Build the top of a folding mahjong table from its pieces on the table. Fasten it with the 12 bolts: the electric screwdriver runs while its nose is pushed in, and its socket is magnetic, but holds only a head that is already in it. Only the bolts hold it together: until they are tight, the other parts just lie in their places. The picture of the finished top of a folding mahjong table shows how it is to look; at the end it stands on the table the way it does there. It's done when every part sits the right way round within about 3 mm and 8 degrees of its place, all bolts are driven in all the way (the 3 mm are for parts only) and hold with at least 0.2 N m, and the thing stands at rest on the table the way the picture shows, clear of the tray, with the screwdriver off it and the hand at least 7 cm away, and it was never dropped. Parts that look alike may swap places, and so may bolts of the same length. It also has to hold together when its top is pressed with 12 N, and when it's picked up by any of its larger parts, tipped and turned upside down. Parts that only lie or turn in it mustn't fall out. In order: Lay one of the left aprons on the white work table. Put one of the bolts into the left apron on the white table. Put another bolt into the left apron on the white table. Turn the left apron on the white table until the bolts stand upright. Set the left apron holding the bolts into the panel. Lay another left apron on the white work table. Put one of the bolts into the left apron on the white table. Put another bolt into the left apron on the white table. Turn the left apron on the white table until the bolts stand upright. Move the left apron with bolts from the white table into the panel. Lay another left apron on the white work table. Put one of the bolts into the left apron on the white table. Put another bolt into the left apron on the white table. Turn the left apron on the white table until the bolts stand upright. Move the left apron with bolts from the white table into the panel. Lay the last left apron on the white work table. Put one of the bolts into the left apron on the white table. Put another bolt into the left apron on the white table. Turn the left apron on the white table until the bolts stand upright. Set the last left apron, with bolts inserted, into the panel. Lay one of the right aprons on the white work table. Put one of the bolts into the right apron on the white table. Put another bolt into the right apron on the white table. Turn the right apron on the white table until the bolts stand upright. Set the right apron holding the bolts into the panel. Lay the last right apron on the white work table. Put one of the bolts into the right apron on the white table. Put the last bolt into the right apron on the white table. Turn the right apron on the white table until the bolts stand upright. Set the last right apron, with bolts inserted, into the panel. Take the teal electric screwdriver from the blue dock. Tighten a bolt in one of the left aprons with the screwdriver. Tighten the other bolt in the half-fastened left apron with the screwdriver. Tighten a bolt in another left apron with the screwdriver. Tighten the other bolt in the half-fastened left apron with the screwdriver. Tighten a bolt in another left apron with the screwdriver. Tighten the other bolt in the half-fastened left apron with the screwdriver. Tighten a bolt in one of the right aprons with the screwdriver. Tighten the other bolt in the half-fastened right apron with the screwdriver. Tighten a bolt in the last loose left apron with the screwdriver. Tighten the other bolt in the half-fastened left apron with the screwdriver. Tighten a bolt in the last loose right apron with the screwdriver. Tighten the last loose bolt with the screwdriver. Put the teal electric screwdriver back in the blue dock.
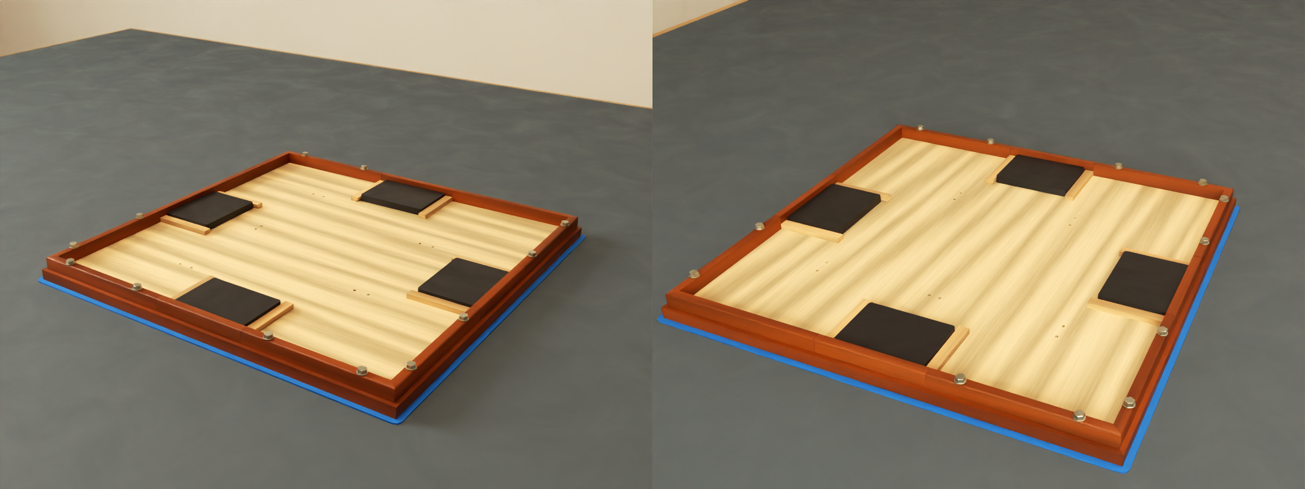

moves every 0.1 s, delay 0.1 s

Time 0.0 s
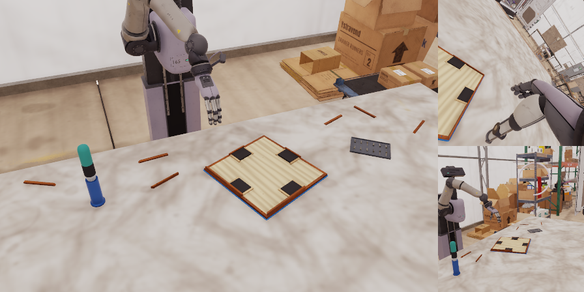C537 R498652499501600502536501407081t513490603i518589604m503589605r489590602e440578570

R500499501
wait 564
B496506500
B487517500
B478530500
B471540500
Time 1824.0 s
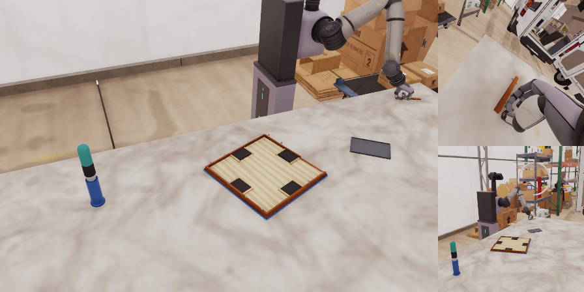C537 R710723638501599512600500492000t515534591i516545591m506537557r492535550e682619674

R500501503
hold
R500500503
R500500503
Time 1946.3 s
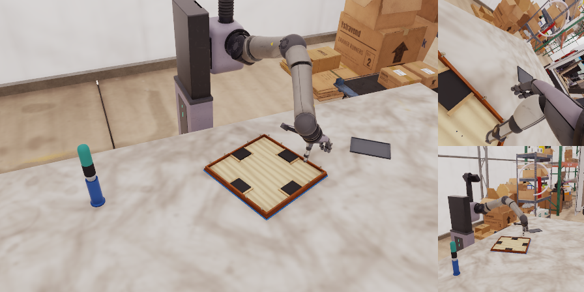C537 R587705517501600500576499565081t512489603i518589604m503590605r490590602e565627565

R480479500508525503500e503492506
R473486499510533503500
R469491499512539504500
R467494500513541504500
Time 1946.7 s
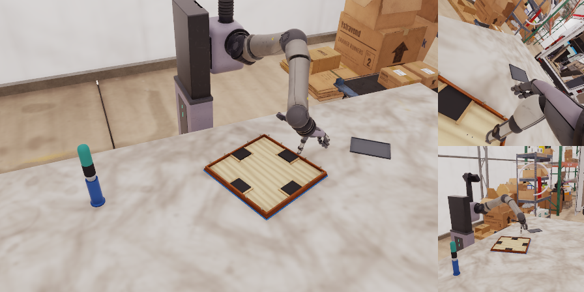C537 R581699517499600508589498545081t512489603i518589604m503590605r490590602e565623567

R466494501514542503500
R465495501514542501500
R465495500514542499500e498501498
R464495500513542496500
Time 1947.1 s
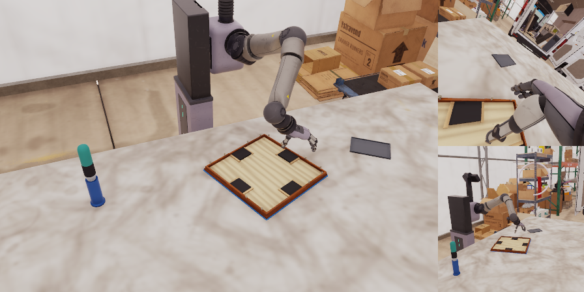C537 R570697517503597524600498496081t512489603i518589604m503590605r490590602e564621567

R464495501513542495500
R463495501513542494500
R463496501512541493500e499508495
R463496500510541491500
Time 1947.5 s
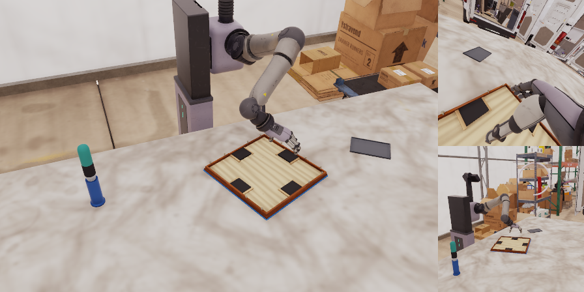C537 R556695517526591533581498442081t512489603i518589604m503590605r490590602e563622566

R464495500508541490500
R464495501507542488500e498509494
R463495501506542488500
R463495500505542488500
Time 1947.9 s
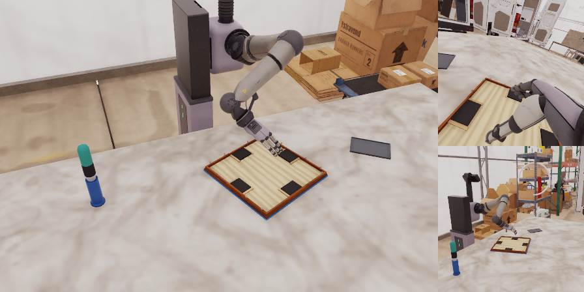C537 R546693516549584525549498413081t512489603i518589604m503590605r490590602e562624564

R461495493503541487500e497512493
R458496486501541486500e497519490
R454496477498542487500e497524488
R454496473497542487500
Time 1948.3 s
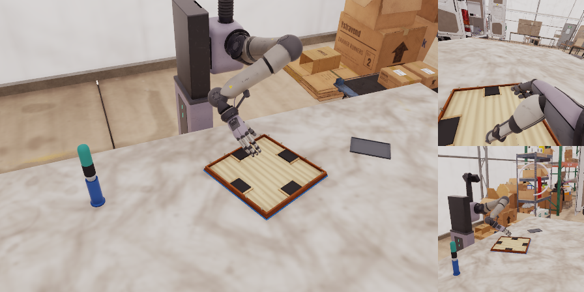C537 R532691513568574499500499400081t512489603i518589604m503590605r490590602e561628562

R454496471495542487500e497514493
R456496472494542487500
R462495476492542488500
R469495482491542490500
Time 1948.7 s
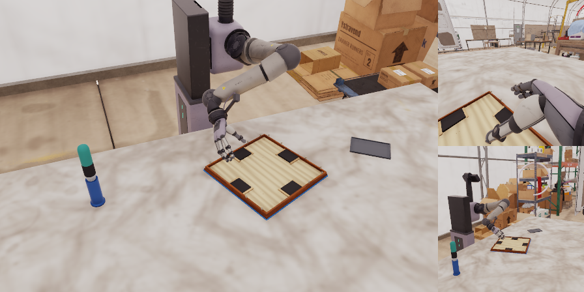C537 R516690502569561461452498413081t512489603i518589604m503590605r490590602e560634559

R474495487489543492500
R478496490488543493500
R480497494488543493500
R481497499488542494500
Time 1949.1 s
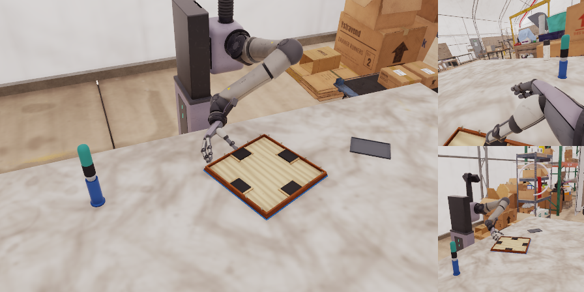C537 R505688495545547424415498448081t512489603i518589604m503590605r490590602e562629562

R481496514487542496500
R482496530487542499500
R482497544487541501500
R483498548488540502500
